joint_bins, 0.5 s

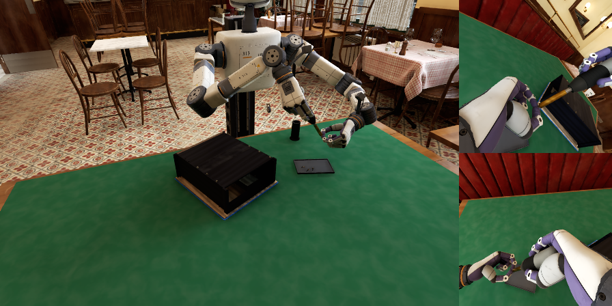R joints 72 19 -50 95 52 -93 94, 614 7 1032, -2 60 -80, 90 -33 -28, 26, tips 15 23 124, 24 62 125, 6 65 125, -11 43 56, -22 41 51. L joints 52 40 -55 77 126 -49 16, 607 79 910, -38 -89 -25, -92 34 16, 0, tips 18 -38 106, 19 -51 107, 6 -45 64, -10 -42 58, -22 -41 52. Torso joints 622. Base. Camera 1361 -492 1441, -80 22 -55, 29 96 -4

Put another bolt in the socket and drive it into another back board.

128 128 129 128 129 128 126 29 128 128 128 128 128 128 128 128 128 128 128 128 128 128 128 140 129 120 129 113 123 136 0 127 127 128 128 128 128 128 128 128 128 128 128 128 128 128 128 128 128 128
